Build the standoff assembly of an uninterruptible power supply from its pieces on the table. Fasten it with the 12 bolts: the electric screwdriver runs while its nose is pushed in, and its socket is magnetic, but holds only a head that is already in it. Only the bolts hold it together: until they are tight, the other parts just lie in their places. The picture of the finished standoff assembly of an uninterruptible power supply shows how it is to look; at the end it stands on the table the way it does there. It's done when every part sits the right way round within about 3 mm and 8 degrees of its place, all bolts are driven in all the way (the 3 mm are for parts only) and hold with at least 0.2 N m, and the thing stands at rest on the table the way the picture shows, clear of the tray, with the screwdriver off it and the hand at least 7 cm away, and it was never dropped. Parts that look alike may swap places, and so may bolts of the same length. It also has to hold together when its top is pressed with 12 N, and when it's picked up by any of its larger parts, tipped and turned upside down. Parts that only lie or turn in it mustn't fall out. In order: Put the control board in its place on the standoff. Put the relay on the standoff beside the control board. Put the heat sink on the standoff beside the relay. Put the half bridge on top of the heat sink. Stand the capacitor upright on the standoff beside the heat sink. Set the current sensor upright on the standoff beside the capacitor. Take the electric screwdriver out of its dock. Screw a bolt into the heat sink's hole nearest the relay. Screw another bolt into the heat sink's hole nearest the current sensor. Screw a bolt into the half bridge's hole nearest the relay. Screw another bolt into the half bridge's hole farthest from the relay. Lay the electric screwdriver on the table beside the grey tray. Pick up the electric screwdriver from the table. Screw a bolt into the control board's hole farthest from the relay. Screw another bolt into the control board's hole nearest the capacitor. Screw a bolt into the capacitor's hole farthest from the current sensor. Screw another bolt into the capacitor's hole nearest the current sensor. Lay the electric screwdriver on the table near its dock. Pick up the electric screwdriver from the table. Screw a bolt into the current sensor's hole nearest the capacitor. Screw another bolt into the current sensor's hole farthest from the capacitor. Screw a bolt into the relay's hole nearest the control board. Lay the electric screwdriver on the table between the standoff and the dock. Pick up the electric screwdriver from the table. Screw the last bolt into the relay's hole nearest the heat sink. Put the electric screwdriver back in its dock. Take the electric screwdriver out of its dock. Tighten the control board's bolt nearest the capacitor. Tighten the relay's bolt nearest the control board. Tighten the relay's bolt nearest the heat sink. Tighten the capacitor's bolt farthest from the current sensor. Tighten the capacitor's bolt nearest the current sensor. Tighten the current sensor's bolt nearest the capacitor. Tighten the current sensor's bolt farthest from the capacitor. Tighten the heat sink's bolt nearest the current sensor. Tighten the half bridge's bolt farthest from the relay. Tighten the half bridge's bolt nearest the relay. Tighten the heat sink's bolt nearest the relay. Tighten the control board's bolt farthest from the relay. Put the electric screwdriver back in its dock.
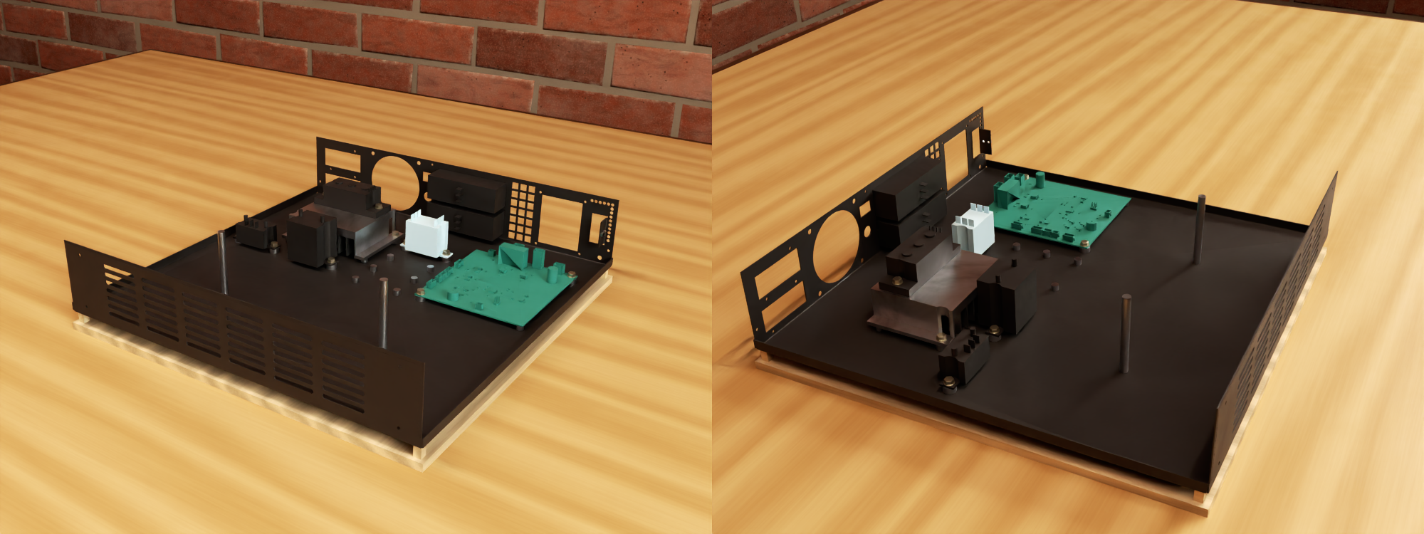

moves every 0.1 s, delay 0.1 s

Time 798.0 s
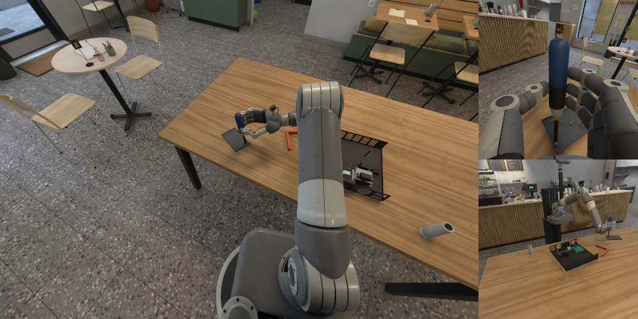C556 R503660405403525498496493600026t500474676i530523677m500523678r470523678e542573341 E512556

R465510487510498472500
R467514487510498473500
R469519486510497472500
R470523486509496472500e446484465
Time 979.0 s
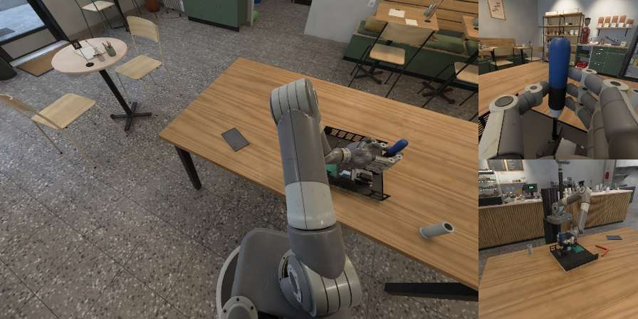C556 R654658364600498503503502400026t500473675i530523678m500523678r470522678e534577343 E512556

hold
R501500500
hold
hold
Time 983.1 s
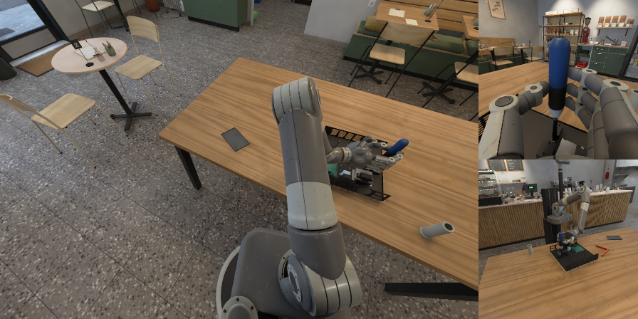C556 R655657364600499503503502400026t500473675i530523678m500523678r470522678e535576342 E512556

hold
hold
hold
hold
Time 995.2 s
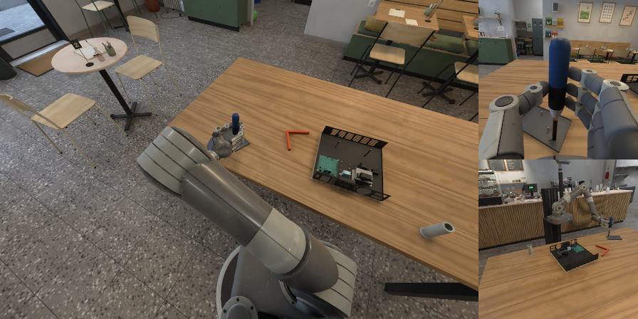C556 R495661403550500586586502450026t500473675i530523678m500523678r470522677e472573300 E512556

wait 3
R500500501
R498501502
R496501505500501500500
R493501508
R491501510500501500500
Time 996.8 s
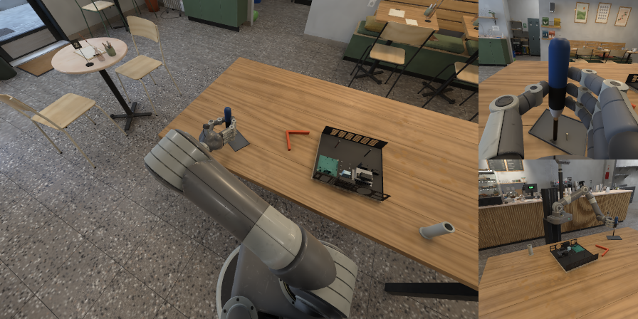C556 R486662414554499584584502446026t500473675i530523678m500523678r470523678e471580305 E512556

R491500511500501500500
R491500511
R491501512500501500500
R491501511
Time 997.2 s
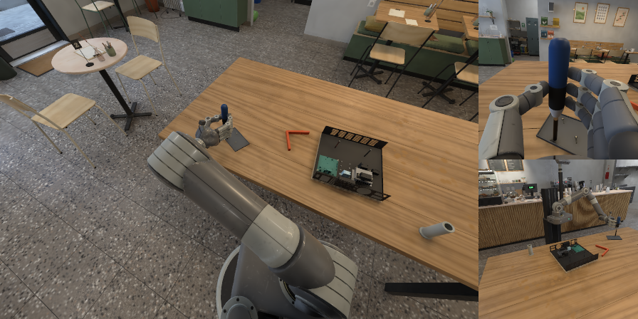C556 R482662419556500583583501444026t500473675i530523678m500523678r470523678e470584307 E512556

R491501508r500486495
R490500505500500501500
R491500503
R492500503
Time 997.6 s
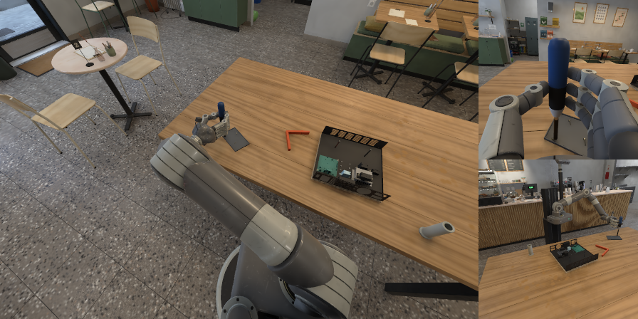C556 R477662423557500582582501443026t500473675i530522677m500523678r470523678e469588309 E512556

R494499502i500489497
R497497501
R502493500500500502500
R508490501499501506500
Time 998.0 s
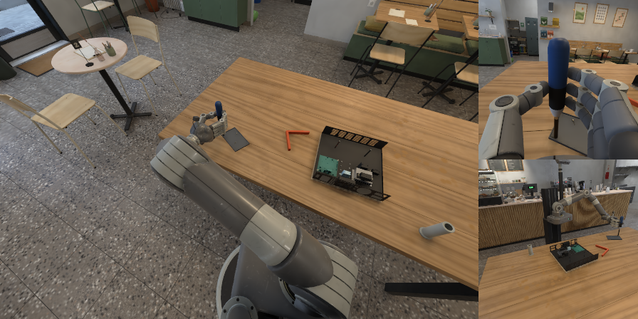C556 R476661423557500582582501443026t500473675i530522677m500523678r470523678e470587308 E512556

R520492503497502515500i500488496
R531497505496504523500e535460515
R537501505495507527500
R537505503493509529500
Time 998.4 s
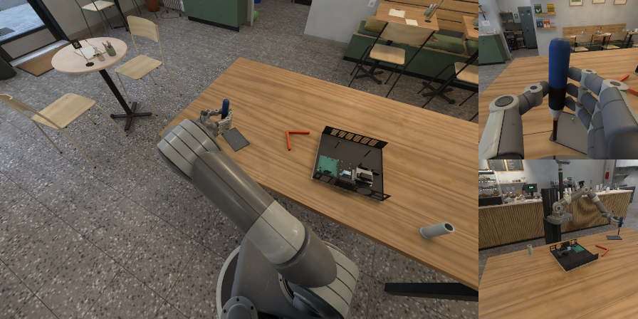C556 R484659424558514580579515440026t500473675i530523678m500523678r470523678e478577312 E512556

R534509500493511529500
R532512497493514528500
R529515495493516526500
R526515492492518525500
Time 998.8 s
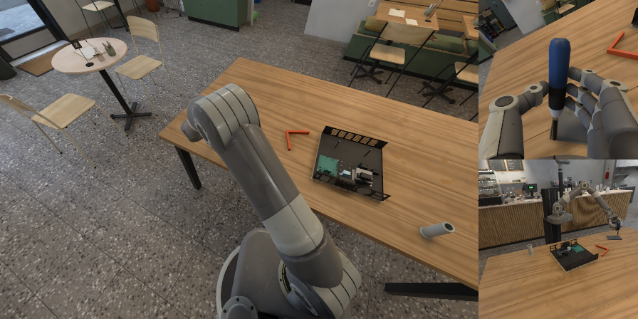C556 R499664424558546567555539426026t500473675i530523678m500523678r470523678e497563318 E512556

R521514488491520523500
R515512486491522519500
R509510483490525515500
R504509480488527512500
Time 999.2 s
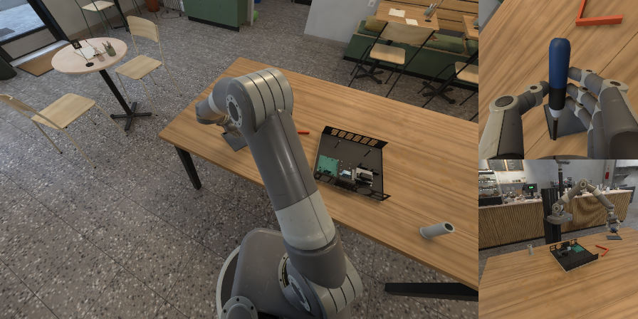C556 R508671419554572543515542411026t500473675i530523678m500523678r470523678e510559324 E512556

R502507479488527511500
R500507479488527512500
R497507479489528512500
R496509479490527512500
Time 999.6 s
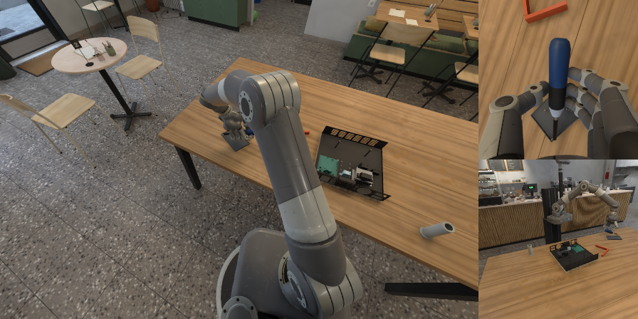C556 R509674410550586508471526408026t500473675i530523678m500523678r470523678e516564330 E512556

R493509480491526513500
R493509482492524512500
R495510487495516508500
R497511492497509504500
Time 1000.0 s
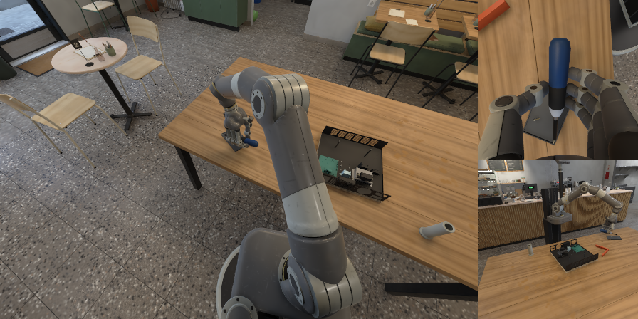C556 R506678402531593481434506425026t500473675i530523678m500523678r470523678e523568335 E512556

R499508496498504502500
R500505499
R500502500
hold
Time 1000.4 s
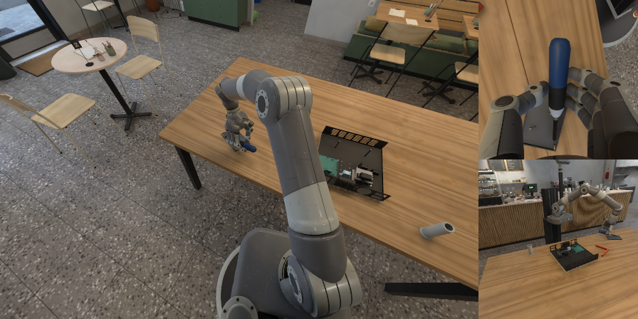C556 R506683400525594476428501430026t500473675i530523678m500523678r470522677e525570337 E512556

Rr500487496
hold
hold
hold
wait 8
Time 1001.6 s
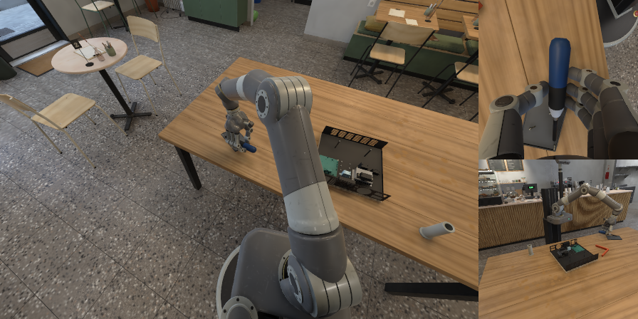C556 R506683400525594476428501430026t500473675i530523678m500523678r470522677e525570337 E512556

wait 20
R497500501
R493502502
R492501502
R494500502i500487495
R496499503r500488496
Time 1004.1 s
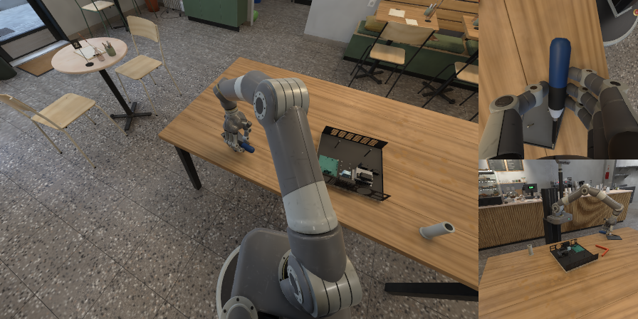C556 R503683401525594476428501430026t500473675i530523678m500523678r470522677e523572338 E512556

R497500503
R498501502499499499500
R499502501
R499502501r500489497
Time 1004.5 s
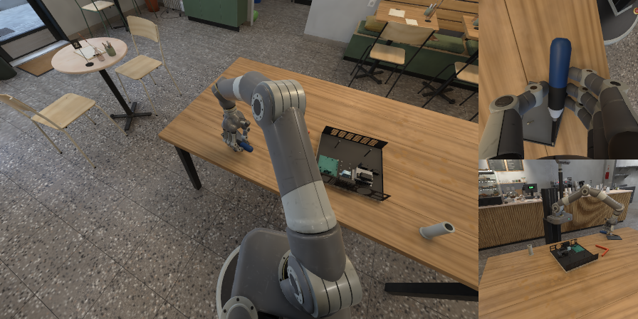C556 R502684402525594476428501430026t500473675i530523678m500523678r470522677e522573339 E512556

R499501502i500486495
R498501502
R498501502
R498501502
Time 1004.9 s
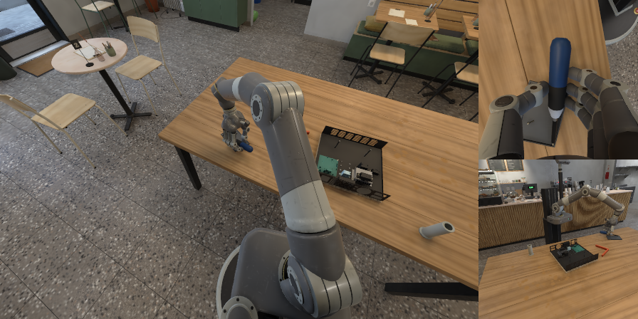C556 R502684402525594476428501430026t500473675i530523678m500523678r470522677e522575339 E512556

hold
R498500502
R497500502
R497500502
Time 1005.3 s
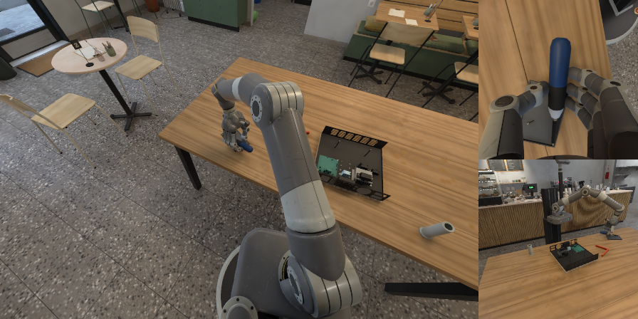C556 R502684403525594476428501430026t500473675i530523678m500523678r470522677e522575339 E512556

R497500503
hold
R497500502m500486495
R497500502
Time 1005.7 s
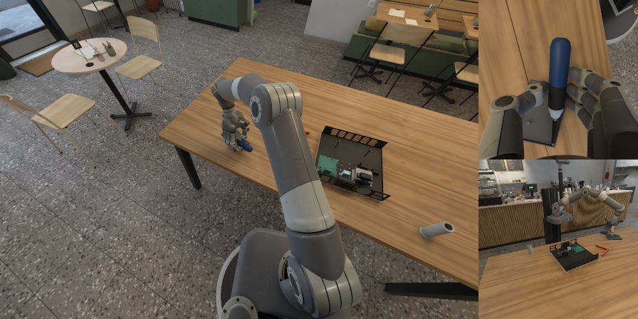C556 R501685403525594476428501430026t500473675i530523678m500523678r470522677e521576340 E512556

hold
R499498500
R500496498
R501494498
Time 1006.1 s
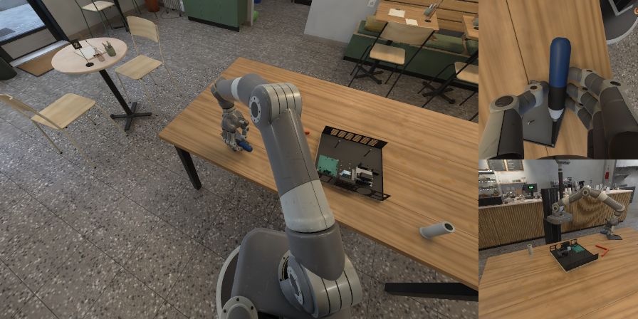C556 R502684403526594476428501430026t500473675i530523678m500523678r470522677e522575339 E512556

R503494499
R504493499
R503493500
R503491501
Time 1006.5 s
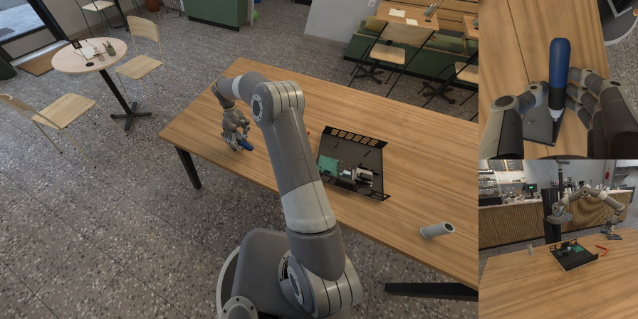C556 R503682402526593475429501430026t500473675i530523678m500523678r470522678e522573338 E512556

R503489502
R504488504
R504488506
R503491505
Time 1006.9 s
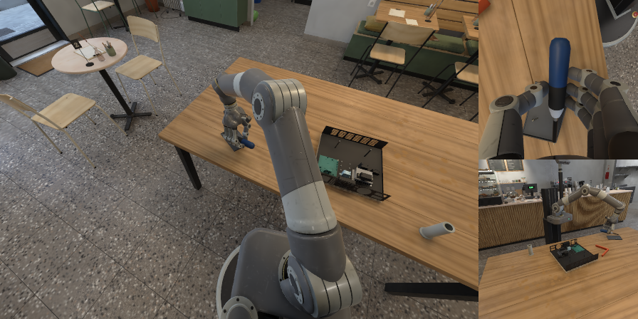C556 R504678403526593475429501430026t500473675i530523678m500523678r470522678e523572338 E512556

R502495502
hold
hold
hold
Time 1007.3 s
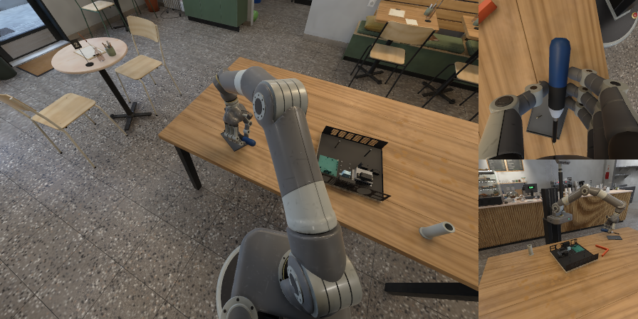C556 R505676405526593475429501430026t500473675i530523678m500523678r470522678e523572338 E512556

Rr500488496
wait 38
R501498500501501501500
R504496499502502501500
R510492498504505501500
R520490498507509502500
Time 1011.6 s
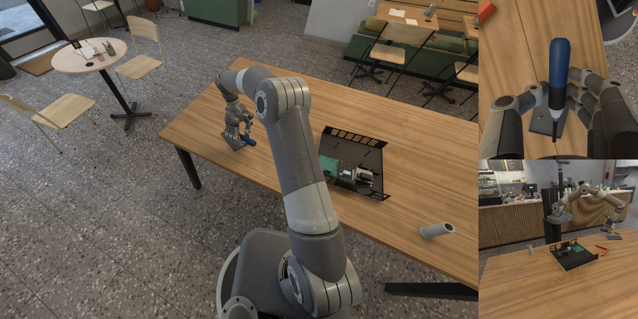C556 R507675404524594477426503433026t500473675i530523678m500523678r470522678e526569336 E512556

R530488497510514504500
R540486495512520506500
R546486493514523507500
R548488493514525509500
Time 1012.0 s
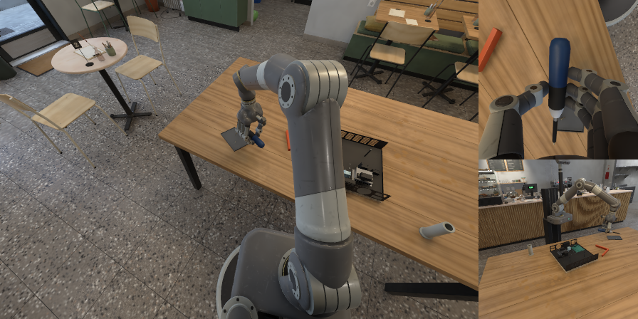C556 R523670402512599490410507457026t500473675i530523678m500523678r470522678e538553326 E512556

R549489494513526510500m500487495
R551490495512526511500
R552490494511526512500
R552490494510526514500
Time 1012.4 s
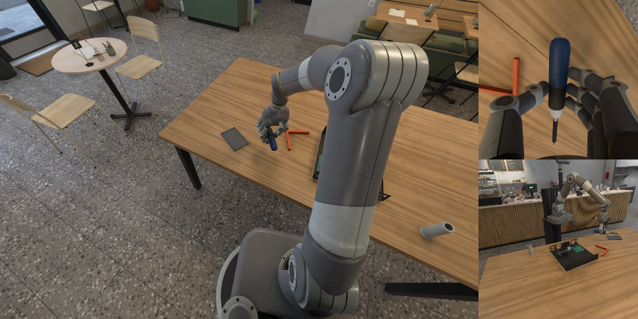C556 R545666400495600508400495496026t500473675i530523678m500523678r470522678e553542313 E512556

R550489495509525515500
R549490493507525516500
R549490490506524517500
R549489488505524518500
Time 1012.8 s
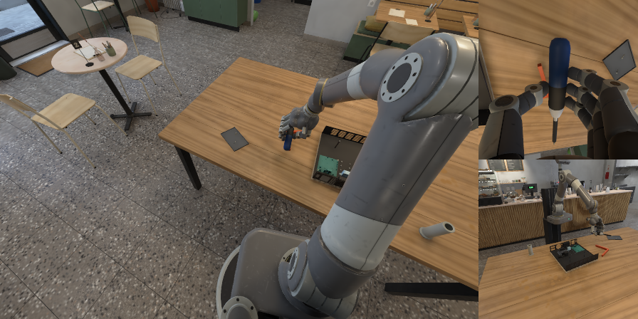C556 R564663397480595523408474528026t500473675i530523678m500523678r470522678e564539305 E512556

R548489486505524520500
R547489486504523521500
R547489486503522522500r500487495
R547489488502521523500
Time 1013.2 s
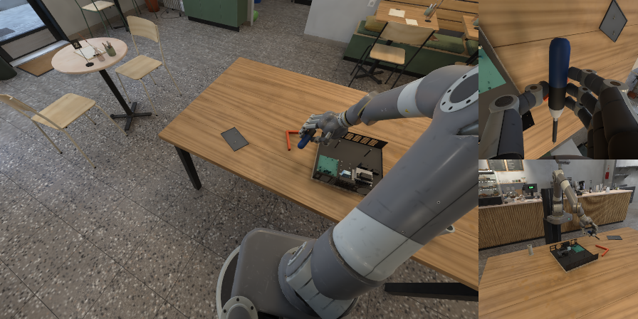C556 R585658391464585539435447555026t500473675i530523678m500523678r470522678e578538294 E512556

R547489488501520523500
R548490487500519524500r500488496
R547491485499517525500
R547492483498516526500
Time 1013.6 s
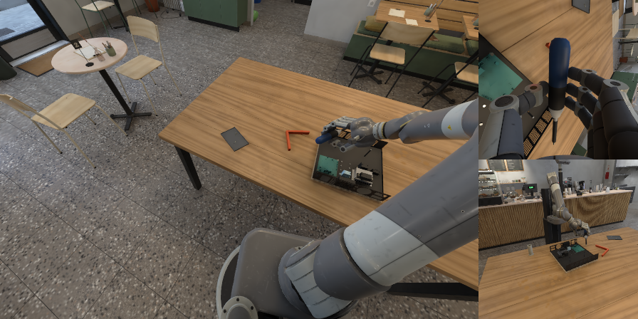C556 R605654385451569553477431569026t500473675i530523678m500522678r470522678e592542288 E512556

R546493482498516526500
R546493482497514527500
R546493482497513527500
R547493482496512528500
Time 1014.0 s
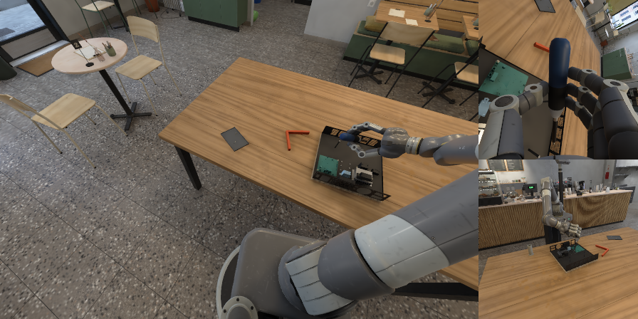C556 R626650378440549563521434572026t500473675i530523678m500522678r470522678e607552284 E512556

R546492481496510529500
R547492480496508529500
R549492479495507529500
R548492480495506529500
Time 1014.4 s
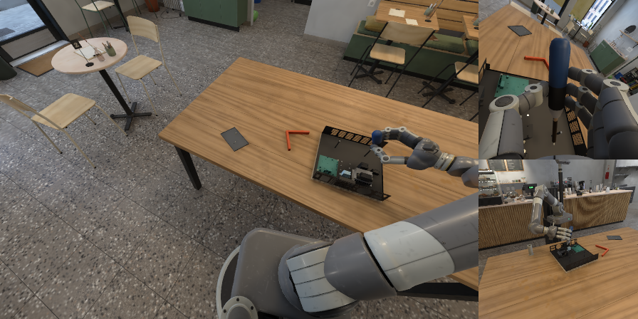C556 R646647369433526570556456570026t500473675i530523678m500522678r470522678e622568279 E512556

R545493481495504529500
R540497483495502527500
R535501486496501523500
R526506491497501517500
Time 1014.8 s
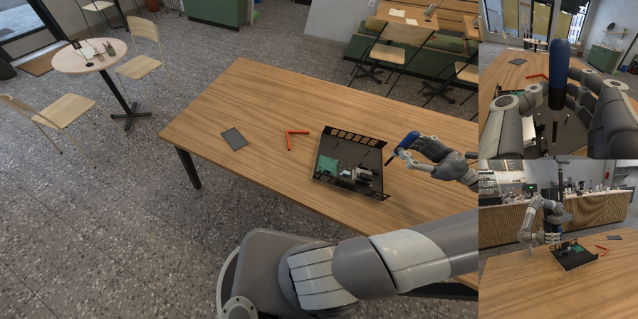C556 R666645360431504572571490569026t500473675i530523678m500522677r470522678e634589276 E512556

R516511494498501511500
R507514498500500506500
R502514500
R500511500
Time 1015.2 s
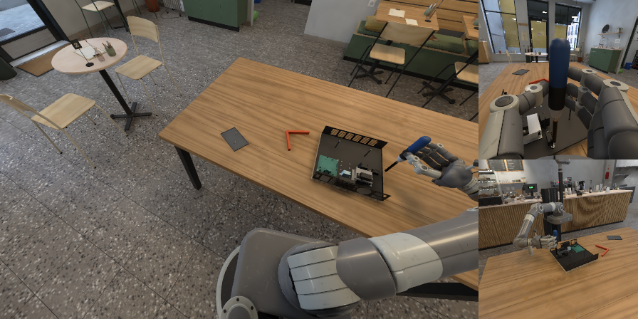C556 R672651358431495572572502569026t500473675i530523678m500522677r470522678e639607275 E512556

R499505500
R499502500500501500500
hold
Rm500487496
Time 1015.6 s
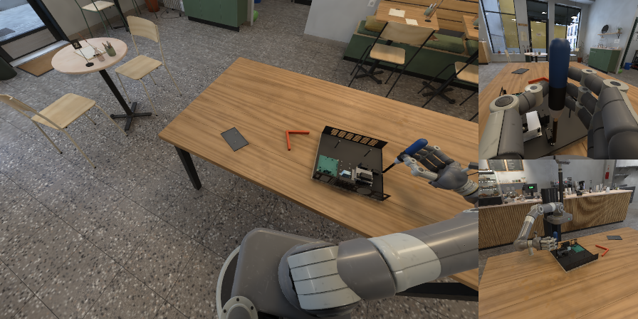C556 R672653358431495573573502569026t500473675i530523678m500522677r470522678e639608275 E512556

hold
hold
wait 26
R497499498
R494500495e499493500
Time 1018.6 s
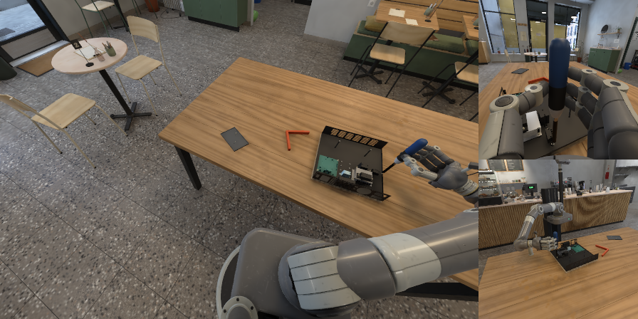C556 R672653357432495573573502569026t500473675i530523678m500522678r470522678e639607275 E512556

R493501494
R494503496
R497503497
R499503499500499500500
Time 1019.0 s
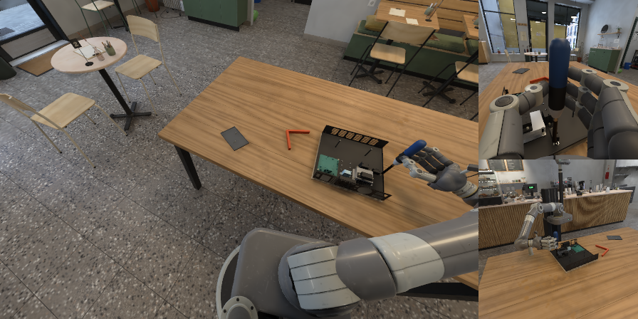C556 R670653356432495573573502568026t500473675i530523678m500522678r470522678e638603274 E512556

R500502500
R500502501
R500501501
R500500502
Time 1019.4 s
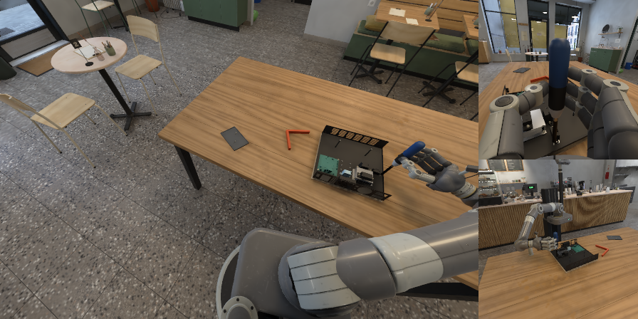C556 R670654356431495572572502569026t500473675i530523678m500522678r470522678e639605275 E512556

hold
R500499501
R501499501
hold
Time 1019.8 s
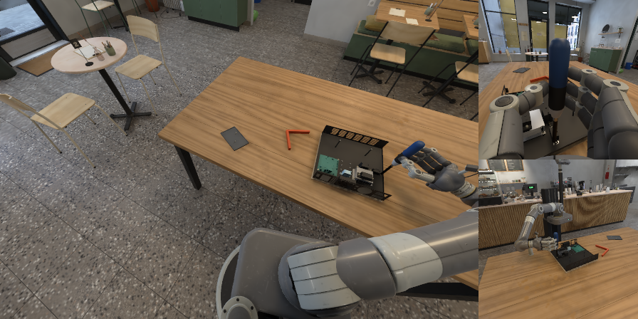C556 R670654356431495572572502569026t500473675i530523678m500522678r470522678e639605275 E512556

hold
R500498499
R499496499
R499493499
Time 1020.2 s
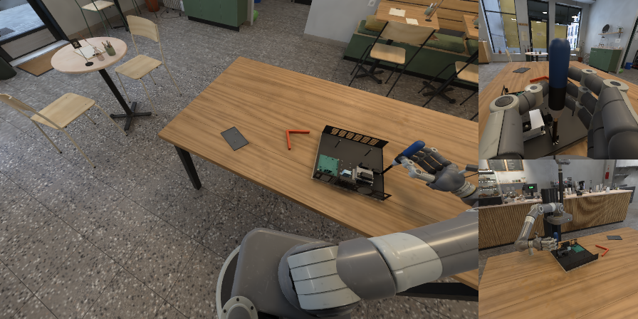C556 R670654356431495572572502569026t500473675i530523678m500522678r470522678e639605275 E512556

R499492500
R500492500
R500495500
hold
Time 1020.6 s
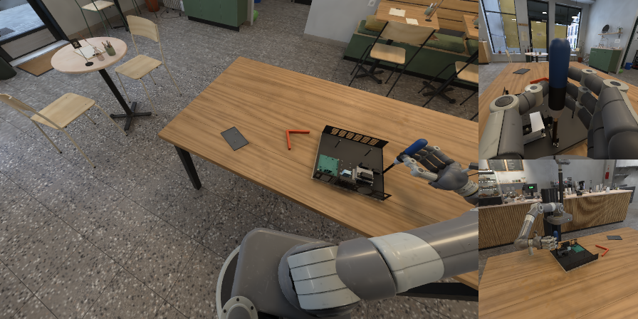C556 R670651356431495572572502569026t500473675i530523678m500522678r470522678e638603275 E512556

R499499500
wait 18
R500499500
R502499501
R503500502
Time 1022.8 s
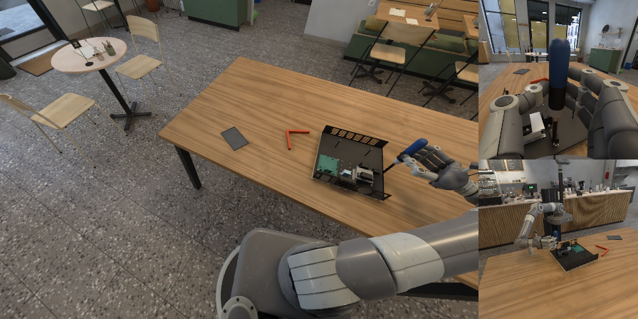C556 R670651356431495572572502569026t500473675i530523678m500522678r470522678e638603275 E512556

R504501503500501500500m500488496
R504500504
R504500503
R503500502
